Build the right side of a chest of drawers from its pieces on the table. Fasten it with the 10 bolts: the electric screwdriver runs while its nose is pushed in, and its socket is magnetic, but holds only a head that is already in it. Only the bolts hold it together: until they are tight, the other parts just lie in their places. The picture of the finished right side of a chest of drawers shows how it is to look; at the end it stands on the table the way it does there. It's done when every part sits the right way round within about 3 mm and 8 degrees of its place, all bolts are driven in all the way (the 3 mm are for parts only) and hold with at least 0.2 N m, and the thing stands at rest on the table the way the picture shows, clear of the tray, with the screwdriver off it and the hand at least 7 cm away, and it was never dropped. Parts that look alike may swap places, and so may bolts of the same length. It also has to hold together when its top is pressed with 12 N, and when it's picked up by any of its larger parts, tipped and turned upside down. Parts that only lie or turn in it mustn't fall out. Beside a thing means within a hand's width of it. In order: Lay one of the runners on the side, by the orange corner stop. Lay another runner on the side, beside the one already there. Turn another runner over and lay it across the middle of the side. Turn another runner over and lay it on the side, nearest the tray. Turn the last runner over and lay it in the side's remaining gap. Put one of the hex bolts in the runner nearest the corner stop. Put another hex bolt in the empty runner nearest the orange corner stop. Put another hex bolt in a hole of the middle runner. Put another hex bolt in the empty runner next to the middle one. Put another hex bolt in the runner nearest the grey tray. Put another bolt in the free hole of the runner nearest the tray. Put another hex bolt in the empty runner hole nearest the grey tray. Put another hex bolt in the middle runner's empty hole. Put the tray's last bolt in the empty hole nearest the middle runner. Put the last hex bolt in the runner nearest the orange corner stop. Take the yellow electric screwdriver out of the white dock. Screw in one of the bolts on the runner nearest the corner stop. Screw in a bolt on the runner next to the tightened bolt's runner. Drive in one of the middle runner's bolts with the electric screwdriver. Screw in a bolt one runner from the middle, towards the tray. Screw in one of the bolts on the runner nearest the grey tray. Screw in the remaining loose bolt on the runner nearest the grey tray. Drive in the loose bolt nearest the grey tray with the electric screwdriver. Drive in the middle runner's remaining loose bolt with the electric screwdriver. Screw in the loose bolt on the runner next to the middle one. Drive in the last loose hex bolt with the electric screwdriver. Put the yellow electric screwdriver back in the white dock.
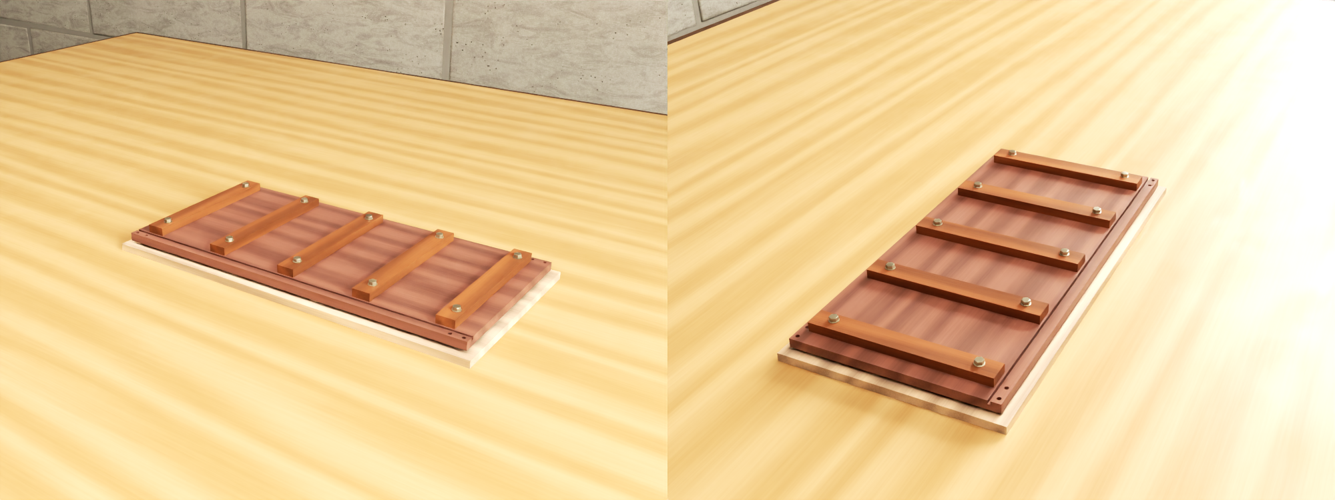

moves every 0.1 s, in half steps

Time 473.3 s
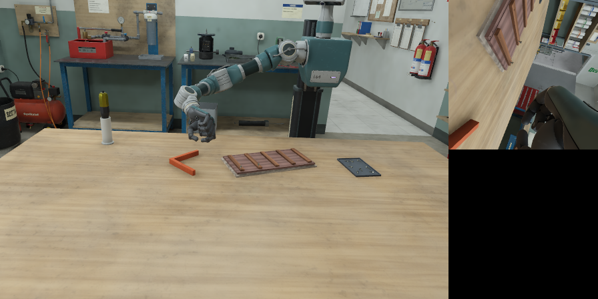C522 R482602521480547414597500477001t517535606i518559608m506543574r490540566l479539559e498574641

R567466514516486497500
R591474518522480497500
R605480517526476496500
R609490517528476496500e499484482
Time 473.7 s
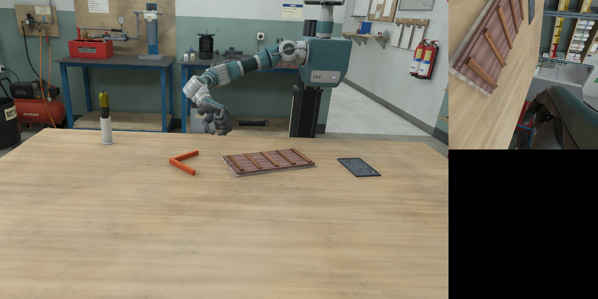C522 R498598524491559419599500490001t517535606i518559608m506543574r490540566l479539559e496568642

R611496515528476496500
R609500515528476496500t500501500
R609502515528476498500
R607504515528478500500
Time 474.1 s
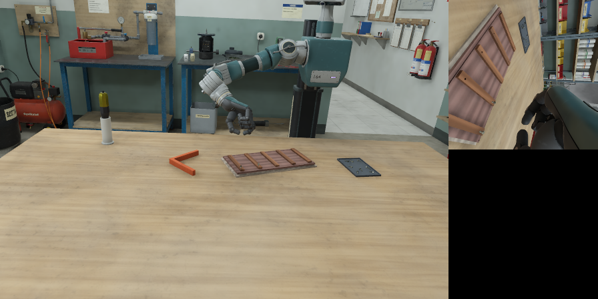C522 R520598527504573432600499506001t517535606i518559608m506543574r490540566l479539559e497568636

R607506515526478502500
R607510515526476502500e525510448
R607512515526476502500
R607512517526476502500i500499500
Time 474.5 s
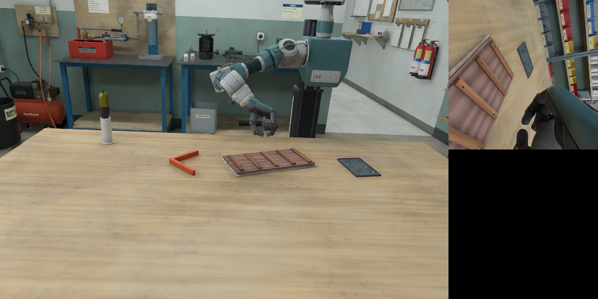C522 R542601531513585448598498521000t517536606i518559608m506543574r490540566l479539559e502570626

R609516517526478504500
R609518517526478506500
R609520517527478508500
R607520517527478508500
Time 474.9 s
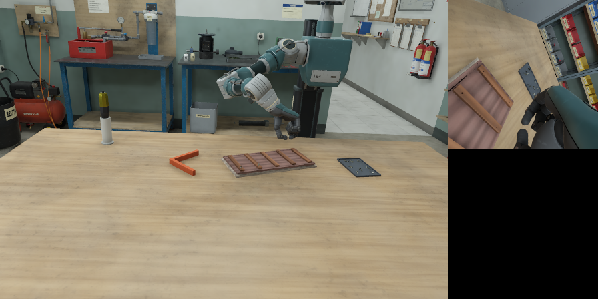C522 R563605535515593467593497536000t517536606i518558608m506543574r490540566l479539559e511574614

R607520517525478508500e558508434
R609522515525478508500
R609522513525478510500
R609524513523478512500
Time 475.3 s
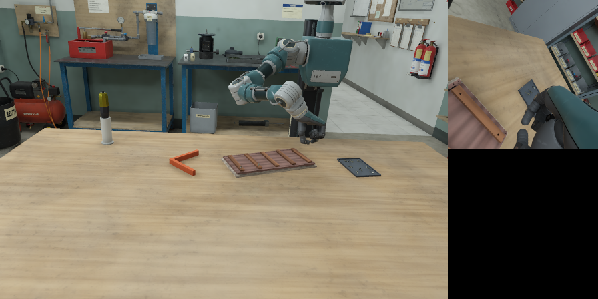C522 R585610538513598486587496549000t517536606i518558608m506543574r490540566l479539559e524576601

R607526515523478512500
R607530517523480512500
R607530515521480515500
R605532513519480515500
